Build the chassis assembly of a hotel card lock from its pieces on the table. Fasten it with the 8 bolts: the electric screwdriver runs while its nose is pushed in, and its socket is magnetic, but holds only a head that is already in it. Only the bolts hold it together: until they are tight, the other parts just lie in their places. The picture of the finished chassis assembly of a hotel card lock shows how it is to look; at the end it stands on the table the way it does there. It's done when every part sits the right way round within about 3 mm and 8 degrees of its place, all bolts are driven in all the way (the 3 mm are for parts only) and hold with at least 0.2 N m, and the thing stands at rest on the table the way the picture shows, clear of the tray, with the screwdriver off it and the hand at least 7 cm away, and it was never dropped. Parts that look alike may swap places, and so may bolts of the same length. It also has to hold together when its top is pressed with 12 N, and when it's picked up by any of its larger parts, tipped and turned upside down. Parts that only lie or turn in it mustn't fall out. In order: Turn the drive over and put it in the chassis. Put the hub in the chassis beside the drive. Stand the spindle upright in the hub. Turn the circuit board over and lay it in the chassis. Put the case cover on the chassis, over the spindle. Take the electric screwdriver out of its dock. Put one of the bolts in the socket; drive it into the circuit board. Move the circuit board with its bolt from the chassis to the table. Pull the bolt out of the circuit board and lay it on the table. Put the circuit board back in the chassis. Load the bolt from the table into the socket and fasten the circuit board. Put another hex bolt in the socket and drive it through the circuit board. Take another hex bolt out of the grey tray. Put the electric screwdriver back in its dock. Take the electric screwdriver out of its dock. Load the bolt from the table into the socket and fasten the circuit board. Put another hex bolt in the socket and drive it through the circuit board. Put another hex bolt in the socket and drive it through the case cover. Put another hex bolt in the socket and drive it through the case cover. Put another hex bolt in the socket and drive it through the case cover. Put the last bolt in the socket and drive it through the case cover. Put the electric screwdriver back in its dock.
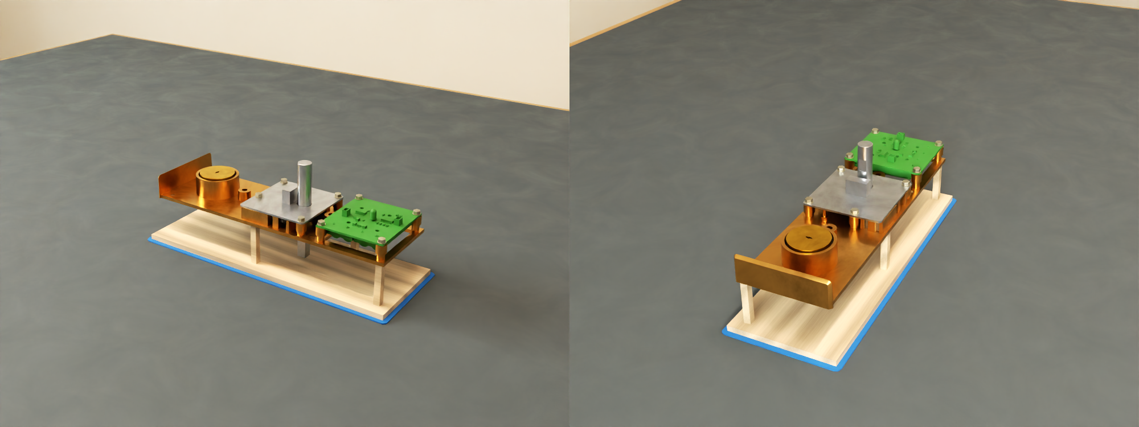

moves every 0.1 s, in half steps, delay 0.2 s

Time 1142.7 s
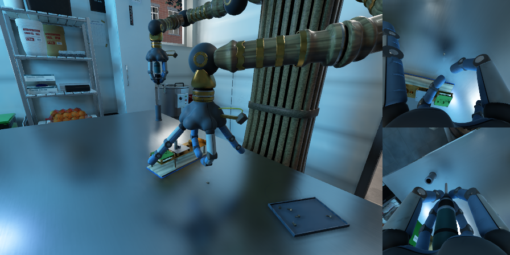C518 R450516523500600502452501412025t500479678i521500678m500523678r477499678e482413614 L508564370500600499524499403022t500525663i640500663m500484663r354500658e609476346

R529490407500484500500t498527483 L507498497500536500500t500495496i504500497m500510494r502500501
R527490409500482500500t498527483 L508496498502538500500t500490492i501500500m500518487r505500504
R527494411498482500500t498527483 L508500500502538500500t500485489i496500503m500522481r508500506
R527494411498484500500t498527483i459499467e447514419 L508498498500536502500t500489493i492500506m500515487r508500506
